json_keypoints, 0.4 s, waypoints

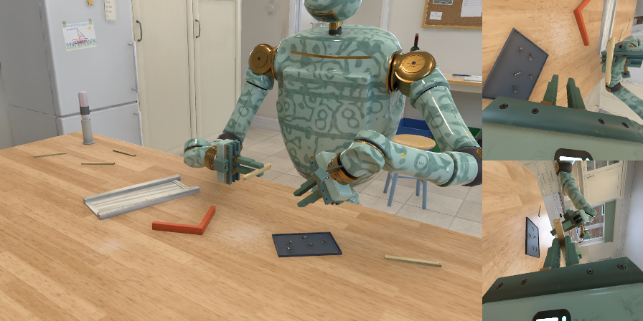R 472 -22 900, 0 100 -1, 0 1 100, 11. L 499 121 869, -2 -71 -70, -42 -63 65, 18. Base. Camera 1325 535 1286, -77 -55 -33, -58 81 1
{"right": {"points": [471.3, -142.3, 901.2, 471.7, -22.5, 884.8, 471.8, -22.2, 915.7]}, "left": {"points": [501.2, 206.3, 952.9, 490.9, 108.7, 881.3, 506.8, 132.6, 856.5]}, "base": [0.0, 0.0, 0.000]}

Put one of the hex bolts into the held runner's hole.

{"right": {"points": [471.3, -142.3, 901.3, 471.8, -22.4, 890.2, 471.8, -22.2, 910.2]}, "left": {"points": [493.1, 199.2, 962.4, 480.2, 147.5, 853.6, 501.2, 171.9, 844.6]}, "base": [0.0, 0.2, 0.000]}
